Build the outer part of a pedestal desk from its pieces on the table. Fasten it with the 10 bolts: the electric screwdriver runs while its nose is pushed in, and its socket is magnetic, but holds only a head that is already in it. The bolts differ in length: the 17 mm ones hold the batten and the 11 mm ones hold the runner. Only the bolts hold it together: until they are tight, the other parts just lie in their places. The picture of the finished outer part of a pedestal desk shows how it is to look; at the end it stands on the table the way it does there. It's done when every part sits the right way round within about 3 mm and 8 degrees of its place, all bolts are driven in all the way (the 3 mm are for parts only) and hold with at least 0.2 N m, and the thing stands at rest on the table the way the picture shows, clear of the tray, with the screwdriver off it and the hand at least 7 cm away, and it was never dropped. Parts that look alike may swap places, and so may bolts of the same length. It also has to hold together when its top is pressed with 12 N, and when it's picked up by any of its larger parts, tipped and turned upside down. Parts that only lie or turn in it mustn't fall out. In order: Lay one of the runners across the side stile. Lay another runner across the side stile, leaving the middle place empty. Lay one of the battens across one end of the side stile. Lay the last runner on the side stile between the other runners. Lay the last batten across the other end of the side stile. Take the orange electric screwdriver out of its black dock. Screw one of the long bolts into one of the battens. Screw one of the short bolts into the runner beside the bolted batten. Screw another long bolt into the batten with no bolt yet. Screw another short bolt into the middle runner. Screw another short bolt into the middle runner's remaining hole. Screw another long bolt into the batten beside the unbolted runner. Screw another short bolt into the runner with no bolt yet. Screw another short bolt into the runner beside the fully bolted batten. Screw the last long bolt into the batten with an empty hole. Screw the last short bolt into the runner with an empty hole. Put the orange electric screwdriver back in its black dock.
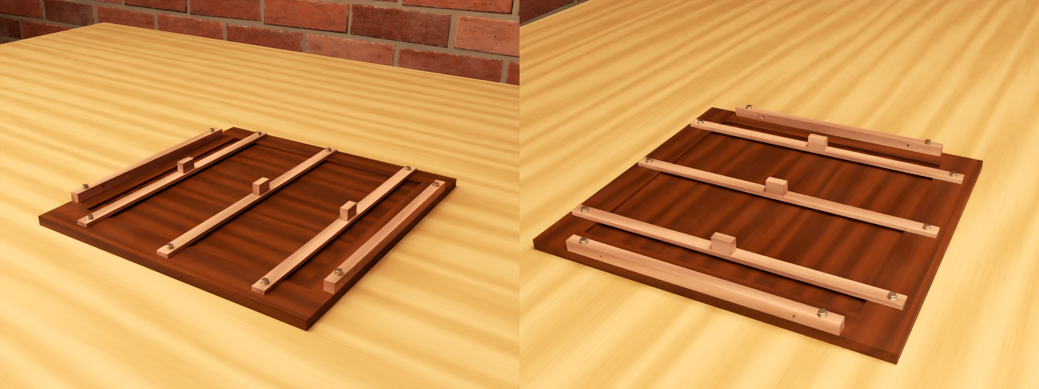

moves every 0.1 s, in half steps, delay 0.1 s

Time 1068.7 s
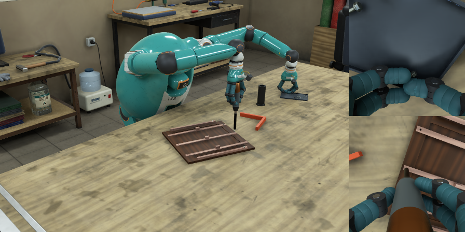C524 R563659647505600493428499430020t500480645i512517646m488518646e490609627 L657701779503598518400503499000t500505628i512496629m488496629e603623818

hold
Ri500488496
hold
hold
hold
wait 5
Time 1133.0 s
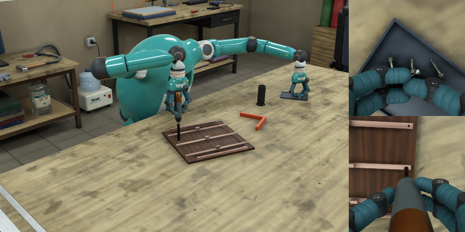C524 R499659621502600494412499453020t500480645i512517647m488519646e425612620 L670701764508599494403507476000t500505628i512496630m488497629e607638813

hold
hold
hold
hold
hold
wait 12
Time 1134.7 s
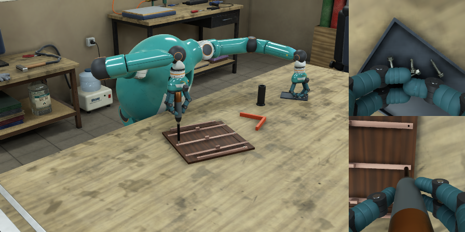C524 R499659621502600494412499453020t500480645i512517647m488519646e425612620 L670701764508599494403507476000t500505628i512496630m488497629e607638813

hold
hold
hold
hold
hold
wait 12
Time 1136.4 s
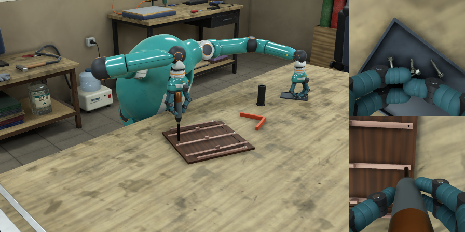C524 R499659621502600494412499453020t500480645i512517647m488519646e425612620 L670701764508599494403507476000t500505628i512496630m488497629e607638813

hold
hold
hold
hold
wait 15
R500500500
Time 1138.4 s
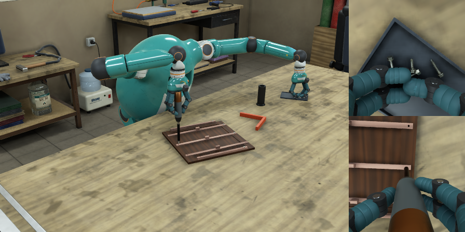C524 R499659621502600494412499453020t500480645i512517647m488519646e425612620 L670701764508599494403507476000t500505628i512496630m488497629e607638813

R500502500500500503500
R500504500
R500506500 Lm500503499
R500508500
R500508500
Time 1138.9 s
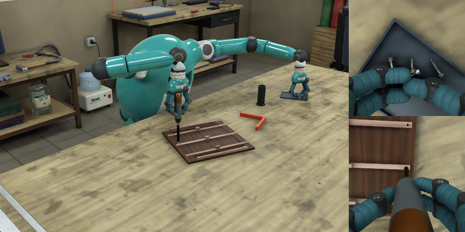C524 R499660621501600494412498453020t500480645i512517647m488519646e425613620 L670701764508599494403507476000t500505628i512496630m488497629e607638813

R500504500
R500500500
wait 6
R502500501
R502504501
hold
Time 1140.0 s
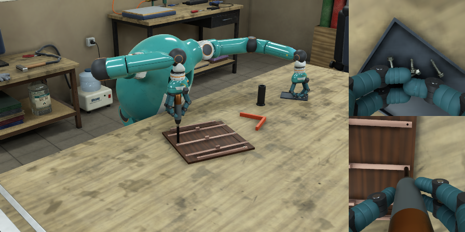C524 R499661621501600494412498453020t500480645i512517647m488519646e425613620 L670701764508599494403507476000t500505628i512496630m488497629e607638813

R501504498
hold
R502500501
hold
hold
